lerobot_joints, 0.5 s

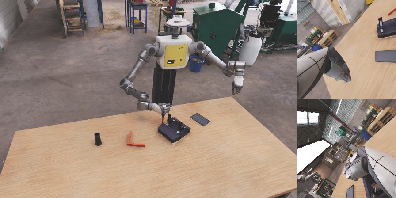R joints 13 41 -9 102 121 -41 20, 609 -192 977, -11 99 4, 99 11 3, 0, tips 22 61 116, 21 38 77, 6 37 76, -10 33 70. L joints 27 52 -7 121 58 -90 17, 607 343 1018, 0 0 -100, -92 40 0, 0, tips 19 -45 122, 20 -56 123, 7 -48 70, -11 -46 63. Torso joints 732. Base. Camera 1713 -692 1892, -78 22 -58, 25 97 4
{"right_j1.pos": 13.5, "right_j2.pos": 41.5, "right_j3.pos": -9.2, "right_j4.pos": 101.9, "right_j5.pos": 121.5, "right_j6.pos": -41.3, "right_j7.pos": 19.6, "right_grip.pos": 0, "right_thumb_x.pos": 21.9, "right_thumb_y.pos": 60.9, "right_thumb_z.pos": 116.5, "right_index_x.pos": 21.2, "right_index_y.pos": 37.9, "right_index_z.pos": 77.0, "right_middle_x.pos": 6.0, "right_middle_y.pos": 36.8, "right_middle_z.pos": 76.2, "right_ring_x.pos": -9.8, "right_ring_y.pos": 33.3, "right_ring_z.pos": 70.0, "left_j1.pos": 27.4, "left_j2.pos": 52.2, "left_j3.pos": -7.0, "left_j4.pos": 121.4, "left_j5.pos": 58.2, "left_j6.pos": -89.8, "left_j7.pos": 17.1, "left_grip.pos": 0, "left_thumb_x.pos": 18.8, "left_thumb_y.pos": -45.5, "left_thumb_z.pos": 122.1, "left_index_x.pos": 19.7, "left_index_y.pos": -55.8, "left_index_z.pos": 123.1, "left_middle_x.pos": 7.2, "left_middle_y.pos": -48.1, "left_middle_z.pos": 70.5, "left_ring_x.pos": -11.2, "left_ring_y.pos": -45.6, "left_ring_z.pos": 62.7, "t1.pos": 732.3, "forward.pos": 0.0, "left.pos": 0.0, "turn_left.pos": 0.0}

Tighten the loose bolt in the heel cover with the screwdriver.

{"right_j1.pos": 13.7, "right_j2.pos": 41.8, "right_j3.pos": -9.2, "right_j4.pos": 102.0, "right_j5.pos": 121.4, "right_j6.pos": -41.3, "right_j7.pos": 19.9, "right_grip.pos": 0, "right_thumb_x.pos": 23.4, "right_thumb_y.pos": 68.3, "right_thumb_z.pos": 112.4, "right_index_x.pos": 23.1, "right_index_y.pos": 48.9, "right_index_z.pos": 60.0, "right_middle_x.pos": 6.1, "right_middle_y.pos": 45.8, "right_middle_z.pos": 62.6, "right_ring_x.pos": -10.3, "right_ring_y.pos": 44.2, "right_ring_z.pos": 59.8, "left_j1.pos": 27.3, "left_j2.pos": 52.2, "left_j3.pos": -7.0, "left_j4.pos": 121.4, "left_j5.pos": 58.2, "left_j6.pos": -89.8, "left_j7.pos": 17.1, "left_grip.pos": 0, "left_thumb_x.pos": 18.8, "left_thumb_y.pos": -49.2, "left_thumb_z.pos": 120.9, "left_index_x.pos": 20.0, "left_index_y.pos": -51.9, "left_index_z.pos": 121.2, "left_middle_x.pos": 7.2, "left_middle_y.pos": -48.2, "left_middle_z.pos": 70.8, "left_ring_x.pos": -11.2, "left_ring_y.pos": -45.5, "left_ring_z.pos": 62.8, "t1.pos": 732.4, "forward.pos": 0.0, "left.pos": 0.2, "turn_left.pos": 0.0}
